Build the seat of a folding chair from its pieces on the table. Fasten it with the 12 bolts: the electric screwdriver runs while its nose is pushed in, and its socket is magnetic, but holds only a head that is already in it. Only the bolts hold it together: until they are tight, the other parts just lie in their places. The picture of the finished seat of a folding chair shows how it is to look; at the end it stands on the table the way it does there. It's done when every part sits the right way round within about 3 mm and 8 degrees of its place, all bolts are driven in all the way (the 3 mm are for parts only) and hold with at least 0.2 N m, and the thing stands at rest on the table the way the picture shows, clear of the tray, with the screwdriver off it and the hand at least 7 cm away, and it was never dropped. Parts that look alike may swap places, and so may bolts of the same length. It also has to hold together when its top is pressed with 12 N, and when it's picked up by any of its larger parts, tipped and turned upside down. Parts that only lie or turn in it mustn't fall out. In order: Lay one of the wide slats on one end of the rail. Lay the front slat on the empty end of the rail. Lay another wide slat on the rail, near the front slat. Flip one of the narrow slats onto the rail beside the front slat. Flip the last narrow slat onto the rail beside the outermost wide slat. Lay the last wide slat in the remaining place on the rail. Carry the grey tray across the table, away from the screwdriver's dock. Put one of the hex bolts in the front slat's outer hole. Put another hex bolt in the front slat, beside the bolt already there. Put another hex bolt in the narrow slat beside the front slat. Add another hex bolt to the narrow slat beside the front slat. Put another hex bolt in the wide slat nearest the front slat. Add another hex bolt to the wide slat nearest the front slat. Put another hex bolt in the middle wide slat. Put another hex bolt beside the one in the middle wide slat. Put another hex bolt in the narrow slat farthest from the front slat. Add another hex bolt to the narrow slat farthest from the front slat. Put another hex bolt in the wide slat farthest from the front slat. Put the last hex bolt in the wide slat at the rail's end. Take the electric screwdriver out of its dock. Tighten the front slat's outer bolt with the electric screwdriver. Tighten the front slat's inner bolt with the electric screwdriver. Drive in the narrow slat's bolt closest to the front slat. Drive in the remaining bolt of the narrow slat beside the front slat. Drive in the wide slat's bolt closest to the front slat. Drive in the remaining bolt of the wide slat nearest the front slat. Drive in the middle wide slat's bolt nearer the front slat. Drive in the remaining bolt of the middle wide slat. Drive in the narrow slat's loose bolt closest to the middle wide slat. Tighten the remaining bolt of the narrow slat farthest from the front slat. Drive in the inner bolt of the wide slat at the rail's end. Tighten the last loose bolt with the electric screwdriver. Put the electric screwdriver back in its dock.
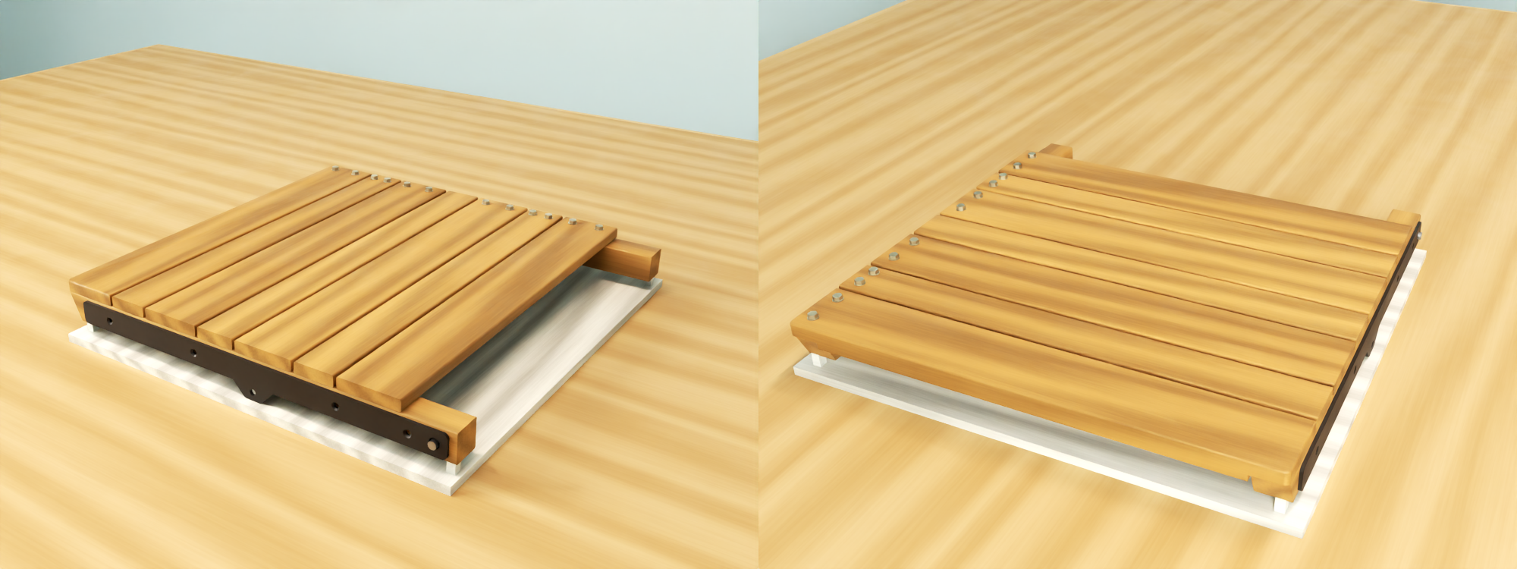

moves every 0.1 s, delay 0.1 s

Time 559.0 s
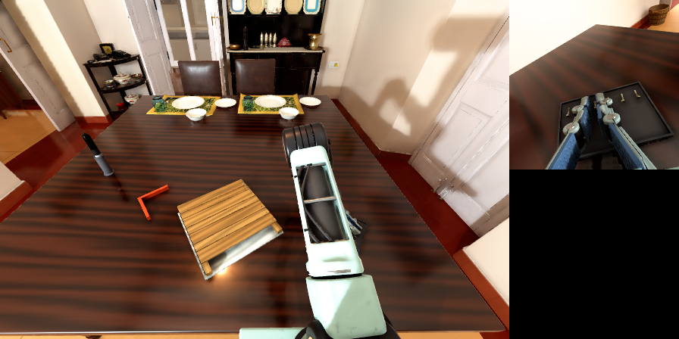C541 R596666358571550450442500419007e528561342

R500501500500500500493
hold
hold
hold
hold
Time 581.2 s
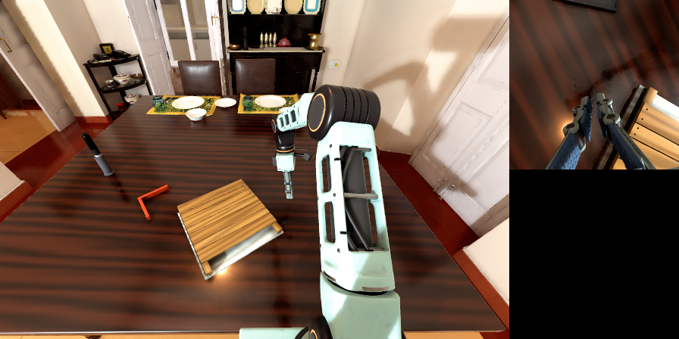C541 R538648386520594473475478406010e537537329

R552508486493509472500
R551508487494508471500
R551508487495507471500
R549508488496506472500
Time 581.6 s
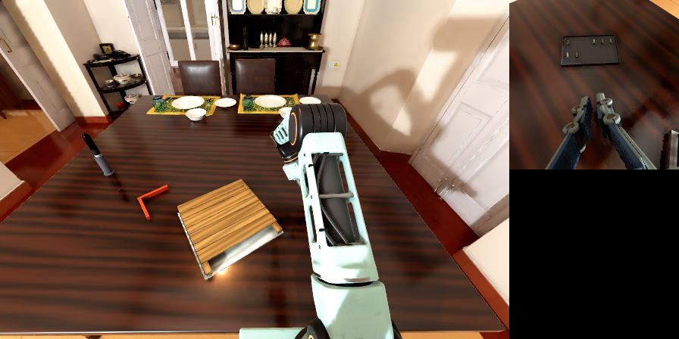C541 R560652380551576460455484412010e530546335

R547510487497505473500
R537514491498504478500
R525517494498502485500
R513519496499501492500
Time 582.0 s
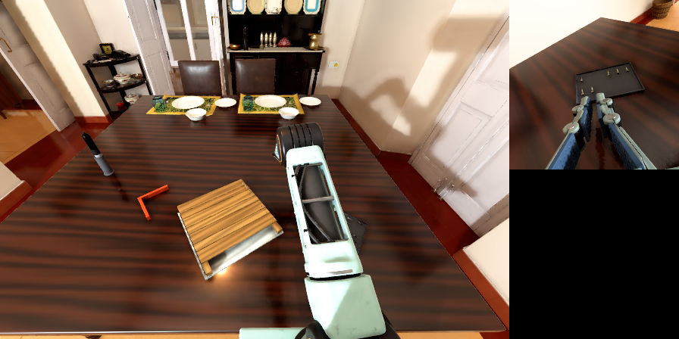C541 R579657376571552452445499417010e524564343

R504518498
R500511500
hold
hold
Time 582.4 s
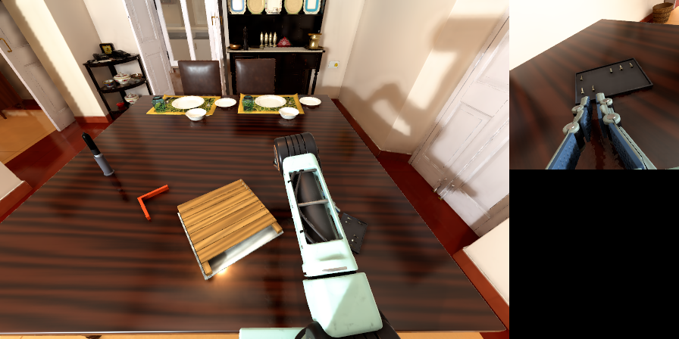C541 R580662376572550452445500417010e524568344

hold
hold
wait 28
R502500499
R509500494
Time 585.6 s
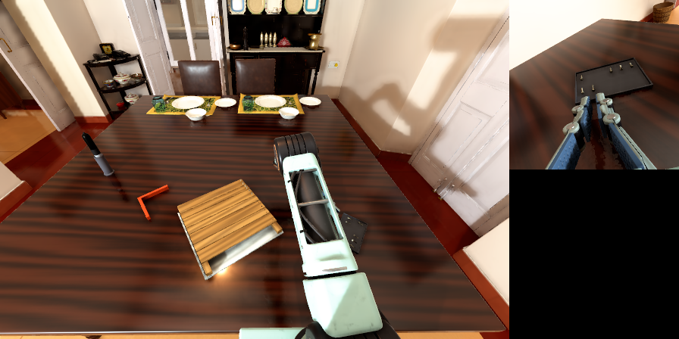C541 R580662375572550452445500417010e524568344

R516500489
R521501486500499500500
R520501486
R515502490
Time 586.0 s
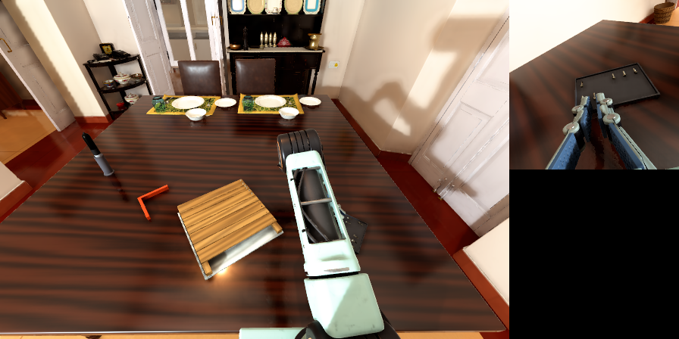C541 R586663371573550453445500416010e526565343

R509503494
R504504498
R501503499
R500503500
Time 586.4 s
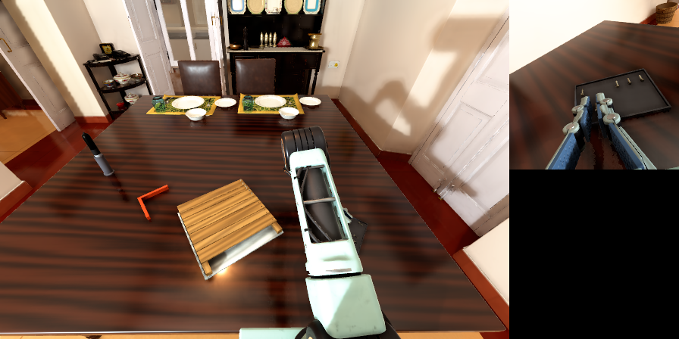C541 R590664368573550453445500416010e528564343

R500504500
R499504500
R499503500
hold
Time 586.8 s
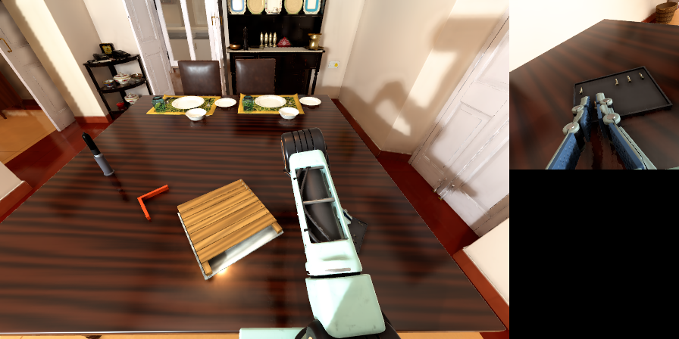C541 R590665368573550453445500416010e528565343

hold
R500501500500500500495
R500501500500500500495
R500501500500500500495
R500501501
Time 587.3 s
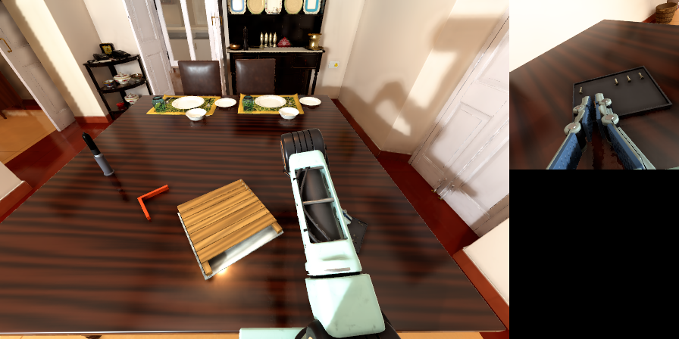C541 R590665368573549453445501416006e528565343

hold
hold
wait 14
R500494500
R500484500500500501500
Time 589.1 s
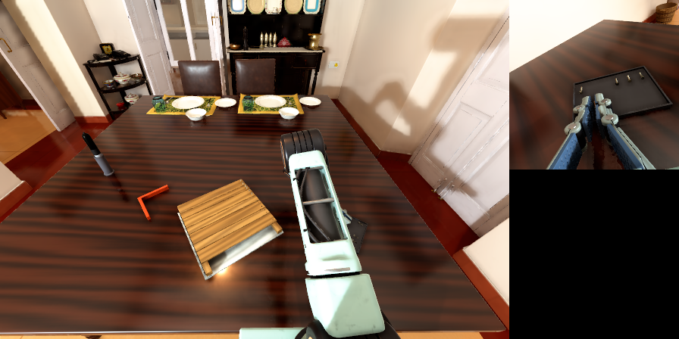C541 R590665368573549453445501416006e528565343

R495475501500500503500
R489473502501499506500
R477477505501498512500
R464486506502497519500
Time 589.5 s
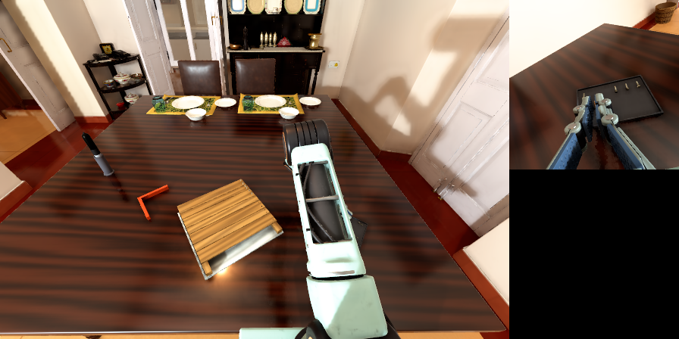C541 R587655369570555454447498415006e528553339

R456493508503495524500
R454497508503494526500
R451498509504494526500
R449497510505493527500
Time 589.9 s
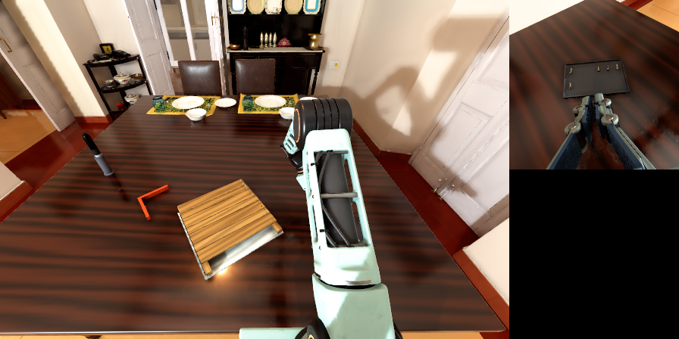C541 R568652372550578462457484411006e533539331

R449497511506492527500
R450497511506492527500
R450498511507492526500
R449497511508491526500
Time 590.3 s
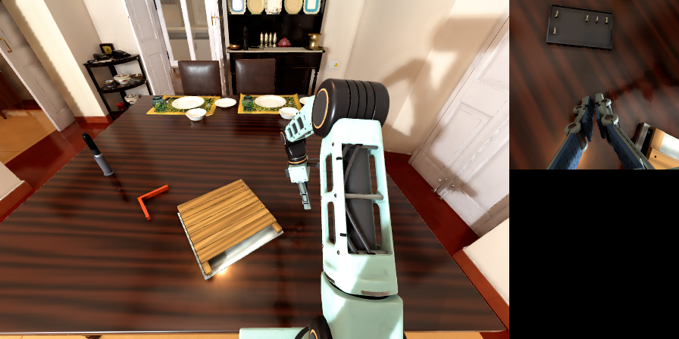C541 R546650377520594474476479405006e540531324

R449496510510491525500
R450497510511491525500
R451497510511491524500
R456497509510492522500
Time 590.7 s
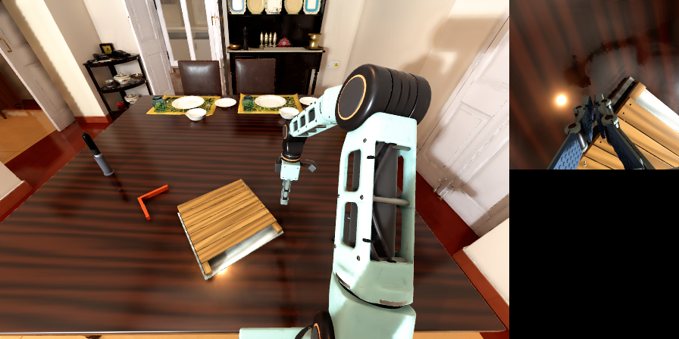C541 R524649381487599489496488401006e549527320

R463500508509493518500
R472503506508495514500
R482509504505497509500
R492513502503499505500
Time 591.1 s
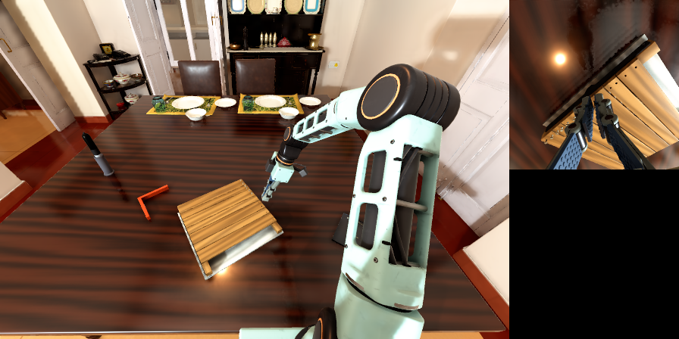C541 R509649384466594498507501400006e556529320

R497511501
R499505500500500501500
hold
hold
